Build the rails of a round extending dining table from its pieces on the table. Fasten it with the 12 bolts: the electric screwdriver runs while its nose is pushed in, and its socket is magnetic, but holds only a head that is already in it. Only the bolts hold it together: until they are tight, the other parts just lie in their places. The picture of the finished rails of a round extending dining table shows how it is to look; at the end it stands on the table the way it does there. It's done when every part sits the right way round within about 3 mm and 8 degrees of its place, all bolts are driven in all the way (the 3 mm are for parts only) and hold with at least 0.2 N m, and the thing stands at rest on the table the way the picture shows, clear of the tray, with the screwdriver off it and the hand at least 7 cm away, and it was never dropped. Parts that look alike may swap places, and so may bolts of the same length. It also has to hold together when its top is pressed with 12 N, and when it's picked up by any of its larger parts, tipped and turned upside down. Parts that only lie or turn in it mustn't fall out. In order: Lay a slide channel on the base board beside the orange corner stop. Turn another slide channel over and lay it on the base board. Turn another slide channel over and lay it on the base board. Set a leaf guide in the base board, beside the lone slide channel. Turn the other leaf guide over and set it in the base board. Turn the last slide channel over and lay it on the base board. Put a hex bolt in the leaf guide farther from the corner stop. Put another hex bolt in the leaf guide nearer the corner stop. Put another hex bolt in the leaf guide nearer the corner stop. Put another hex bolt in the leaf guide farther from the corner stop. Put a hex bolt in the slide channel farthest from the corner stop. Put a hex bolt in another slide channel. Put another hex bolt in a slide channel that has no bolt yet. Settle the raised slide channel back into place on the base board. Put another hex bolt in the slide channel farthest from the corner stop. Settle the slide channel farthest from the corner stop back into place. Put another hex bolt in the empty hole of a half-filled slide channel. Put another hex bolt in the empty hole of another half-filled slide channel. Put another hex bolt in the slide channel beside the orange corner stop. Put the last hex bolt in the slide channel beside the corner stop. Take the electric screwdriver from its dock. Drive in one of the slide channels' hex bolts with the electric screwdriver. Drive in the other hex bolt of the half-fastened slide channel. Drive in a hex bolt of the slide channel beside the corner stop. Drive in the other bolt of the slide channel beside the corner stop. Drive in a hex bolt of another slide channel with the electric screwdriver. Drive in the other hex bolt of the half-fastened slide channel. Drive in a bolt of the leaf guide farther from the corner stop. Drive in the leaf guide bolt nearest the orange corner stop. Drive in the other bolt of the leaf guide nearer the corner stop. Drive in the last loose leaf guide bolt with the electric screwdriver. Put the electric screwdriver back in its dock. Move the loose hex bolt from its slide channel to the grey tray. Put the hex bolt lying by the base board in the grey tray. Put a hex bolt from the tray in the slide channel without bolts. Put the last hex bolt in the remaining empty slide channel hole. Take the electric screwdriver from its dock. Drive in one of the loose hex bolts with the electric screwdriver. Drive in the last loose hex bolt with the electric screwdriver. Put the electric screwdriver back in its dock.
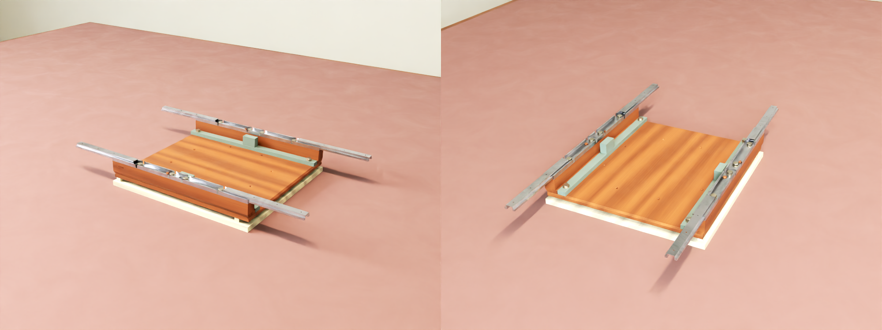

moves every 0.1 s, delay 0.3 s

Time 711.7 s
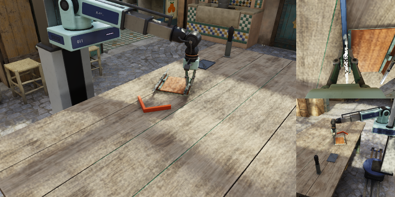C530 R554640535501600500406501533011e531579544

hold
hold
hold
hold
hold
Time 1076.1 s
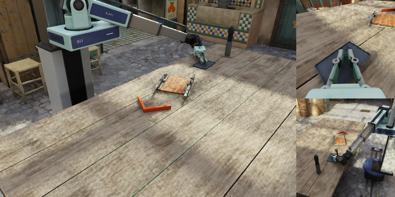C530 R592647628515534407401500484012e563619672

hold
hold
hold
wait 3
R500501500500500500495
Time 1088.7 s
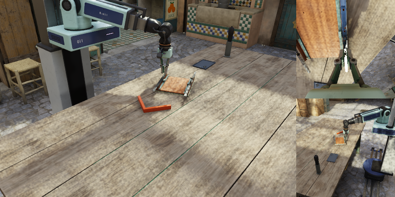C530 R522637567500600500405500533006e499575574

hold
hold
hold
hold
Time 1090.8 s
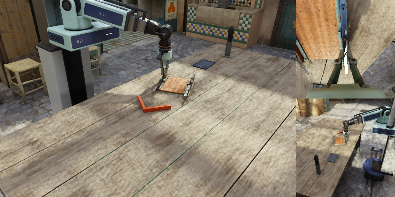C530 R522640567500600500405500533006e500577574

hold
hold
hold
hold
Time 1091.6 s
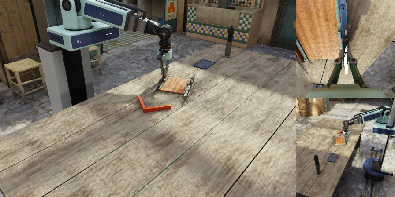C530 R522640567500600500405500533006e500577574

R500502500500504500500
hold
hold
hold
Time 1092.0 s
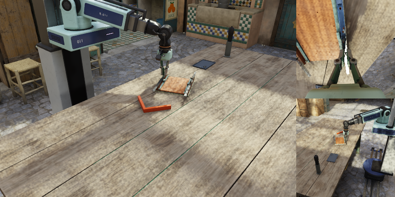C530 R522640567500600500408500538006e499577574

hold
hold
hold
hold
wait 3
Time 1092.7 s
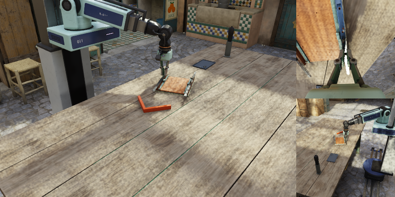C530 R522641567500600500408500539006e500577574

hold
R500500500500500500504
hold
hold
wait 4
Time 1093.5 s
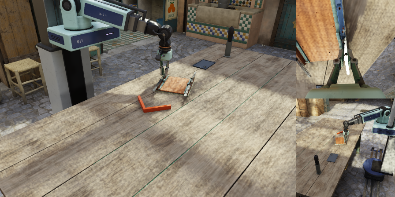C530 R522641567500600500408500539010e500577574

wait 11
R501499500
R501497500
R500495500
R500494500500500500507
R499495500
hold
R500498500
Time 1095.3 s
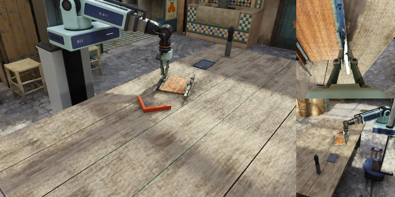C530 R522640567500600500408500539010e500576574

hold
hold
hold
hold
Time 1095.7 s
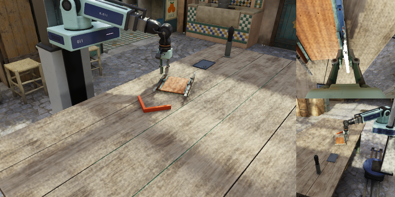C530 R522639567500600500408500539017e499576574

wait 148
R501494500500501500500
R503484502500502500493
R510480507499506500500
R519484515498513501500
R528492521497518502500
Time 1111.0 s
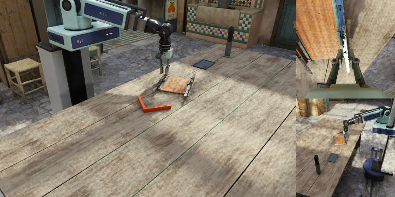C530 R523638567500600500408500539017e500575574

R534497525496522503500
R536499525496523503500
R536500526496524503500
R535500526496523503500
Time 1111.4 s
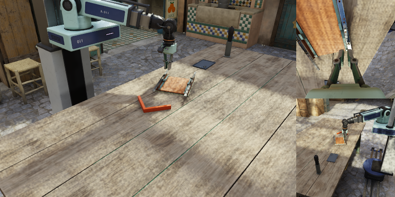C530 R530633573498600497416500555010e508571579

R535499526496523503500
R535499525497523503500
R535499525497523504500
R535500526498523504500
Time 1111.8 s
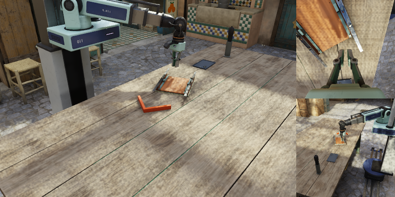C530 R540633581493600494431500573010e519572586

R535500526498523504500
R535501527498523504500
R535501526498524505500
R535501527499524505500
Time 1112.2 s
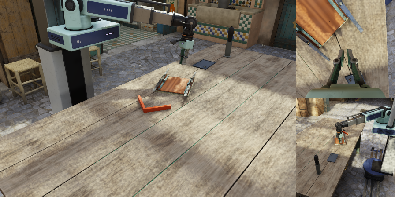C530 R553632590486599493456500590010e537572595

R535500527499523505500
R535500527500523505500
R535500526500523505500
R536500527500523505500
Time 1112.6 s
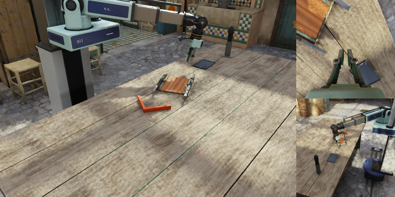C530 R565633599479598496481500598010e553573601

R536500527500523504500
R535500527501523504500
R535500526501523504500
R533505525501522505500
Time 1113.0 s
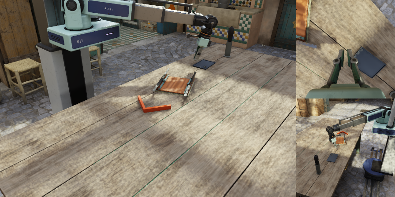C530 R575633606474596501504500600010e564574605

R530513523502520504500
R523523518502516503500
R515529512501511502500
R508529506
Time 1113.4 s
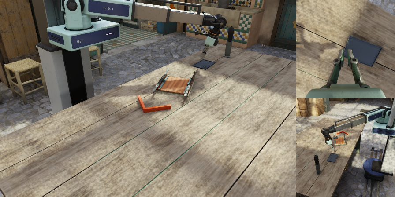C530 R587633615470595509530501595010e578575608

R503524503
R501516500
hold
hold
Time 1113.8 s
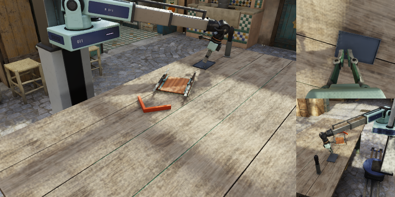C530 R592642619469594514541501591010e585583610

R500501500
hold
hold
hold
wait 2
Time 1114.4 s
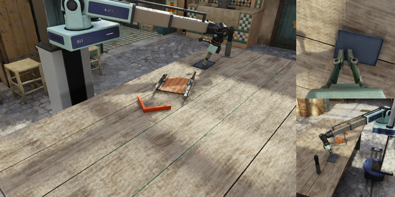C530 R592645619469594514541500591010e586587610

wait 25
R501502500
R501505500
R501506500
R501506500
R500504500
hold
hold
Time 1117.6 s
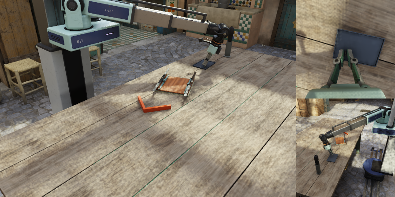C530 R592646619469594514541500591010e586588610

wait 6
R501500502
R502500504
R502499506
R502499507
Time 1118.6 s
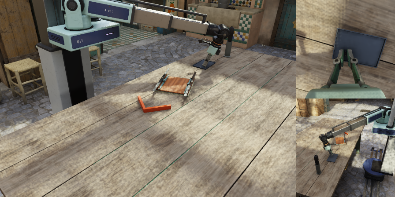C530 R592647619469594514541500591010e586589610

R502500507
R502500506
hold
hold
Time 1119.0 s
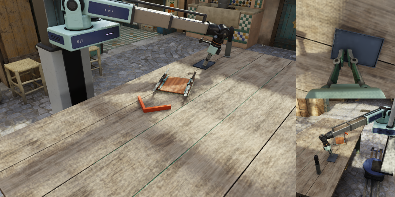C530 R593647621469594514541500591010e586589611

R500500500501499500500
R500500500500498500500
R500500500500497500500
R500500500500496500500
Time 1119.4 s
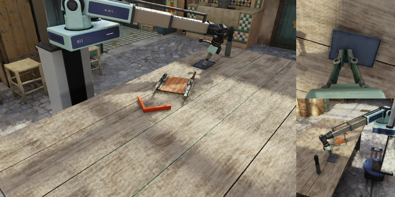C530 R593647622469594514541500591010e587589613

R500500499500496500500
R500500499500495500500
R500500499500496500500
R500500500500496500500
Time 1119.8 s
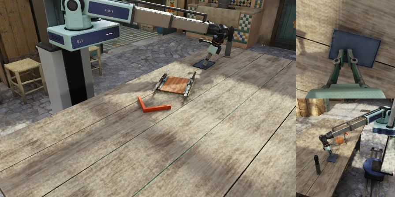C530 R593647622469594513539500592010e587589613

R500500499500496500500
R500500499500496500500
R500500499500495500500
R500499500500496500500
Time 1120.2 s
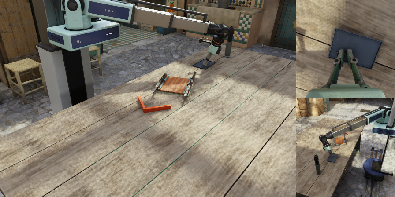C530 R593647622468594512534500594010e588589613

R500499500500496500500
R500500500500496500500
R499500500500496500500
R499500500500496500500
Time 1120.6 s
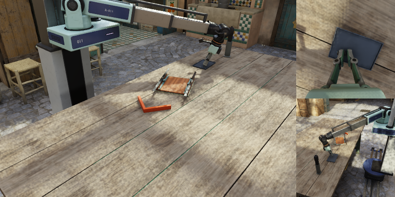C530 R593647622467594510529500596010e588588614

R499500500500496500500
R500500499500496500500
R500500499500495500500
R500500499500495500500
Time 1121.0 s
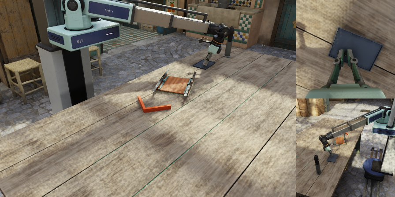C530 R593647622467594509525500597010e588588615

R500500500500496500500
R500500500500496500500
R500500500500496500500
R500499499500496500500
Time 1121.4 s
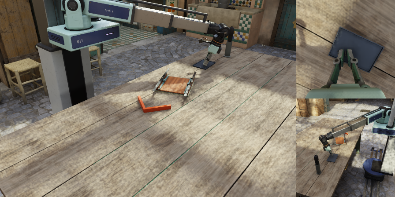C530 R593647621467594507520500598010e588588615

R500499499500496500500
R500500499500496500500
R500500499500496500500
R500500500500496500500
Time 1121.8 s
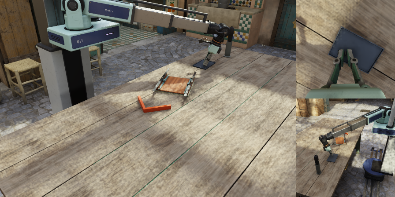C530 R593647621466594505515500599010e588588616

hold
R500500500
hold
hold
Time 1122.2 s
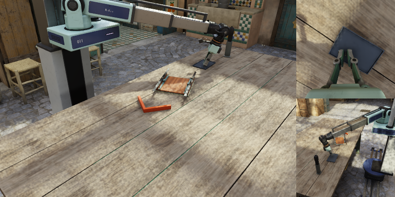C530 R593647621466594504511500599010e588588617

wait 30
R500500501500501500500
R500500502500502500500
R500501503500503500500
R500502503500503500500
R500503502
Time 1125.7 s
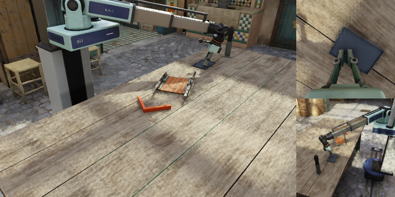C530 R593647621466594504510500599010e588588617

R500505501
R500504500500501500500
hold
hold
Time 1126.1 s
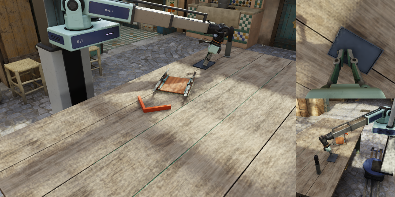C530 R593647622466594505513500599010e588589617

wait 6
R500500500500500500495
hold
hold
hold
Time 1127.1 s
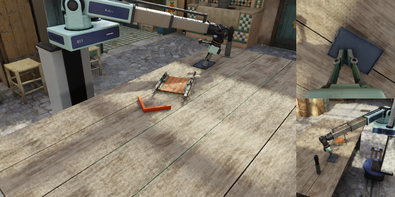C530 R593648622466594505514500599010e588590617

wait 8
R500497500
R500491500500502500500
R500488501500507500500
R500490501500513500500
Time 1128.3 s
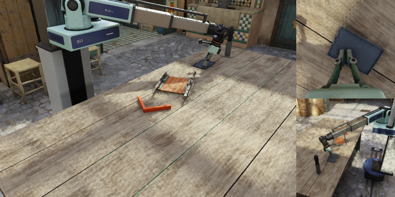C530 R593648622466594505514500599006e588590617

R500495501500518500500
R500499501500521500500
R500500502500522500500
R500501502500523500500
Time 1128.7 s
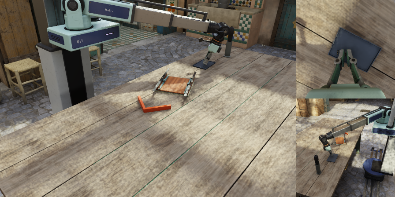C530 R593645622467594507520500598006e588587616

R500501502500523500500
R500500501500523500500
R501500501500523500500
R501500501500523500500
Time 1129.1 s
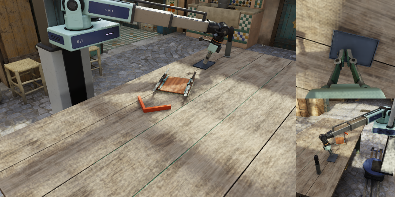C530 R593645623470594516546500589006e586587612

R501501502500523500500
R500500502500523500500
R500500502500523499500
R500500501500522499500
